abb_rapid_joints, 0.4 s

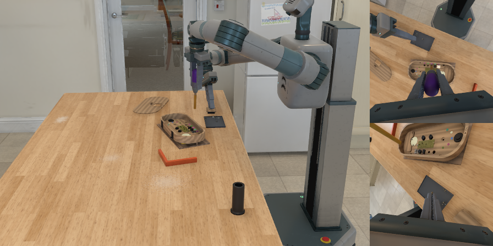R joints 64 54 -64 129 -84 77 47, 442 -144 835, -11 49 -87, 37 -79 -49, 2. L joints 119 26 -102 108 -64 75 -70, 530 35 1002, 1 -15 -99, -52 84 -13, 34. Torso joints 586. Base. Camera 646 1947 1562, -3 -93 -36, -100 4 -1
T_ROB_R: MoveAbsJ [64.0,53.9,-64.1,128.8,-83.5,77.4,46.6], vmax, fine, tool0;
T_ROB_R: g_MoveTo 2.0;
T_ROB_L: MoveAbsJ [118.7,25.8,-102.3,108.3,-64.2,74.5,-70.3], vmax, fine, tool0;
T_ROB_L: g_MoveTo 34.4;
Set_torso [585.7];
Set_base [0.0,0.0,0.0];

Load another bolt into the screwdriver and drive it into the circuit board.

T_ROB_R: MoveAbsJ [56.3,56.3,-57.1,124.8,-75.1,72.1,-13.3], vmax, fine, tool0;
T_ROB_R: g_MoveTo 3.1;
T_ROB_L: MoveAbsJ [120.3,31.1,-98.3,127.6,-71.5,55.3,-49.7], vmax, fine, tool0;
T_ROB_L: g_MoveTo 28.4;
Set_torso [586.5];
Set_base [-0.1,0.0,0.0];
